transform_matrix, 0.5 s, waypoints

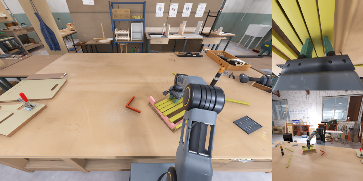R 568 -122 835, 0 0 -100, 86 50 0, 36. Base. Camera 25 167 1383, 76 1 -65, 1 -100 0
matrix: -0.504 0.863 0.002 0.568 0.863 0.504 0.001 -0.122 0.000 0.002 -1.000 0.835; gripper: 0.036
base: 0.000 0.000 0.000

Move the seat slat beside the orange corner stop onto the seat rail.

matrix: -0.497 0.868 0.002 0.565 0.868 0.497 0.001 -0.122 0.000 0.002 -1.000 0.846
